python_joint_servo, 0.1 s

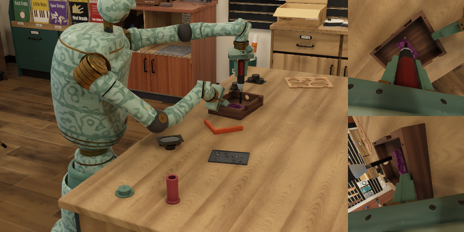R joints 57 -5 -57 76 51 -57 -77, 576 193 64, 42 72 -56, -28 -48 -83, 0. L joints 105 31 -82 60 128 -121 -9, 649 262 187, 1 1 -100, -98 -19 -1, 31. Torso joints 226. Base. Camera 631 -1896 855, -13 92 -38, 99 12 -3
right.servo_j([0.998, -0.089, -0.990, 1.320, 0.887, -0.987, -1.340])
right.gripper.move(0.000)
left.servo_j([1.826, 0.534, -1.431, 1.047, 2.232, -2.115, -0.148])
left.gripper.move(0.031)
torso.move(0.226)
base.move(0.000, 0.000, 0.000)

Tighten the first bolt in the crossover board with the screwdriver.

right.servo_j([1.000, -0.097, -0.995, 1.295, 0.890, -0.981, -1.350])
left.servo_j([1.825, 0.657, -1.431, 1.179, 2.263, -2.133, -0.127])
left.gripper.move(0.018)
